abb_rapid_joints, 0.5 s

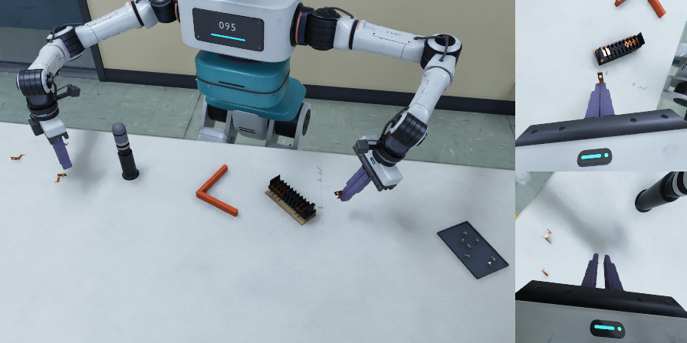R joints 65 51 -55 86 -107 103 64, 512 -349 62, 1 0 -100, 58 81 0, 14. L joints 102 88 -107 99 -67 79 -37, 386 407 71, 4 -41 -91, -71 -65 26, 0. Torso joints 268. Base. Camera 1229 467 961, -67 -24 -70, -33 94 0
T_ROB_R: MoveAbsJ [65.4,51.1,-55.3,86.0,-106.5,103.3,63.7], vmax, fine, tool0;
T_ROB_R: g_MoveTo 14.2;
T_ROB_L: MoveAbsJ [102.0,88.3,-106.9,99.5,-66.8,79.0,-37.0], vmax, fine, tool0;
T_ROB_L: g_MoveTo 0.1;
Set_torso [268.0];
Set_base [0.0,0.0,0.0];

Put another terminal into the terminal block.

T_ROB_R: MoveAbsJ [63.1,52.4,-53.4,86.4,-107.1,103.0,85.4], vmax, fine, tool0;
T_ROB_L: MoveAbsJ [100.1,83.0,-103.5,107.1,-73.6,78.0,-67.7], vmax, fine, tool0;
T_ROB_L: g_MoveTo 0.4;
Set_torso [269.8];
